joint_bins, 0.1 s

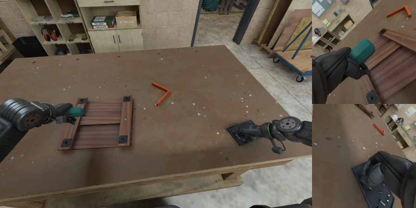R joints 46 89 -87 96 133 -26 -75, 383 -430 0, 0 0 -100, 72 70 0, 0, tips 15 34 89, 16 45 91, 6 38 53, -9 36 47, -18 35 43. L joints 18 57 -19 119 48 -71 31, 490 277 126, 0 -8 -100, -99 12 -1, 0, tips 14 -40 97, 19 -19 92, 5 -35 64, -8 -32 62, -19 -31 60. Torso joints 691. Base. Camera 130 -10 598, 65 -8 -76, -12 -99 0

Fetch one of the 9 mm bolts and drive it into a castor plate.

128 129 129 129 127 127 130 0 128 128 128 128 128 128 128 127 129 128 128 128 128 128 128 128 128 128 128 128 128 128 0 128 128 128 129 129 127 128 128 128 128 128 128 128 128 128 128 128 128 128
